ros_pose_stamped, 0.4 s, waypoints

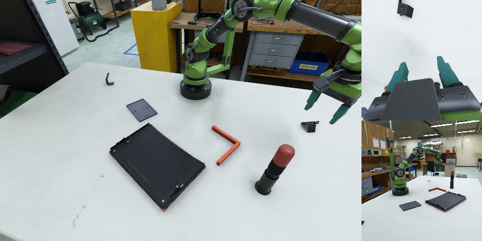R 521 128 181, -2 8 -100, 100 7 -1, 66. Camera 678 -441 542, -65 33 -69, 47 88 -2
pose: {position: {x: 0.5211, y: 0.1276, z: 0.1812}, orientation: {x: -0.682, y: -0.731, z: -0.025, w: 0.035}}
gripper: {position: 0.0656}

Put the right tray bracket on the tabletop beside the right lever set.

pose: {position: {x: 0.5063, y: 0.1873, z: 0.1336}, orientation: {x: -0.474, y: -0.878, z: -0.019, w: 0.066}}
gripper: {position: 0.0619}
